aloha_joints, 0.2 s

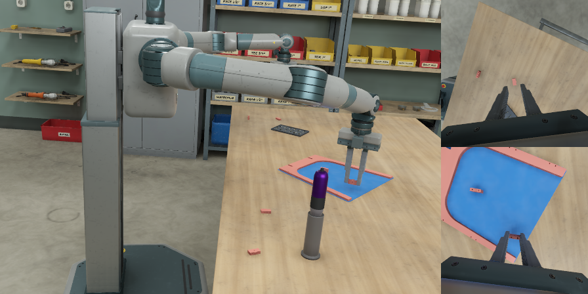R joints 91 35 -107 77 -85 74 -15, 708 -263 37, 0 0 -100, 84 -54 0, 28. L joints 82 59 -77 67 -96 94 -62, 662 581 121, 0 0 -100, 93 36 0, 34. Torso joints 633. Base. Camera 55 -1655 632, 14 93 -33, 99 -13 6
[1.435, 1.027, -1.341, 1.162, -1.682, 1.646, -1.074, 0.27, 1.595, 0.604, -1.871, 1.351, -1.489, 1.293, -0.258, 0.22, 0.633, 0.000, 0.000, 0.000]

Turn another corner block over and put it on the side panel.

[1.435, 1.027, -1.341, 1.161, -1.682, 1.645, -1.074, 0.27, 1.588, 0.602, -1.872, 1.347, -1.492, 1.288, -0.260, 0.00, 0.633, 0.000, 0.000, 0.000]
